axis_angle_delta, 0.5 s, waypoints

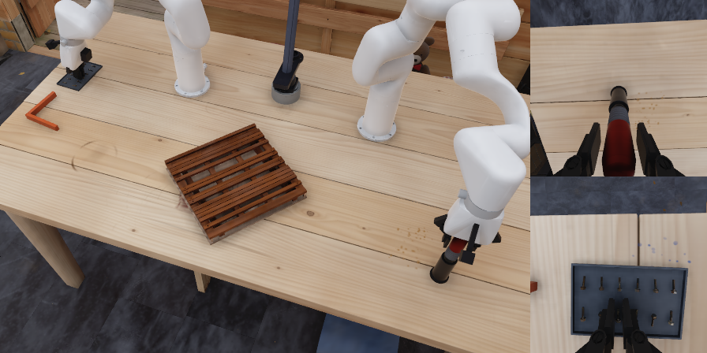R 150 -733 31, 0 -21 -98, -100 2 0, 9. L 535 582 171, 0 0 -100, -4 -100 0, 46. Camera 1209 348 1122, -59 -21 -78, -32 95 -1

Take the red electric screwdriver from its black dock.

right position: 0.0 0.0 0.0; rotation: -0.28 -0.83 -0.49 0.1; gripper: 0.0
left position: 0.1 0.0 -0.4; rotation: 0.41 -0.91 0.03 0.3
